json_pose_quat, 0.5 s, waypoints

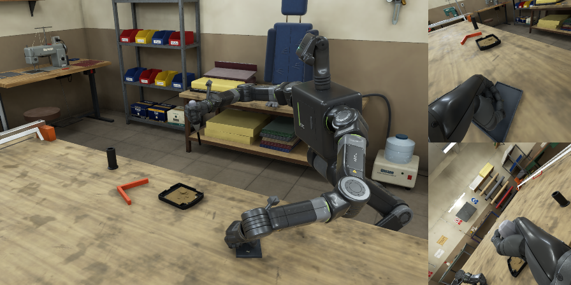R 551 -129 272, 5 100 0, 100 -5 0, 0, tips 36 65 102, 20 37 69, 6 35 70, -9 30 66, -21 29 65. L 492 400 -1, -35 -20 -92, -54 84 2, 0, tips 18 -39 106, 19 -52 108, 6 -43 74, -10 -40 66, -21 -40 60. Base. Camera 792 1268 734, -20 -90 -39, -97 23 -2
{"right": {"position": [0.551, -0.129, 0.272], "rotation": [0.486, -0.513, -0.487, -0.513], "gripper": 0.000, "thumb": [0.036, 0.065, 0.102], "index": [0.020, 0.037, 0.069], "middle": [0.006, 0.035, 0.070], "ring": [-0.009, 0.030, 0.066], "little": [-0.021, 0.029, 0.065]}, "left": {"position": [0.492, 0.400, -0.001], "rotation": [0.200, 0.279, -0.938, 0.047], "gripper": 0.000, "thumb": [0.018, -0.039, 0.106], "index": [0.019, -0.052, 0.108], "middle": [0.006, -0.043, 0.074], "ring": [-0.010, -0.040, 0.066], "little": [-0.021, -0.040, 0.060]}, "base": [0.000, 0.000, 0.000]}

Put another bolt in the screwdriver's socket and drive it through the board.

{"right": {"rotation": [0.484, -0.515, -0.489, -0.511], "thumb": [0.033, 0.071, 0.098], "index": [0.021, 0.045, 0.054], "middle": [0.005, 0.043, 0.057], "ring": [-0.010, 0.042, 0.050], "little": [-0.022, 0.041, 0.047]}, "left": {"position": [0.491, 0.400, -0.002], "thumb": [0.018, -0.040, 0.105], "index": [0.019, -0.051, 0.108], "middle": [0.006, -0.043, 0.071], "ring": [-0.010, -0.040, 0.063], "little": [-0.021, -0.040, 0.057]}}
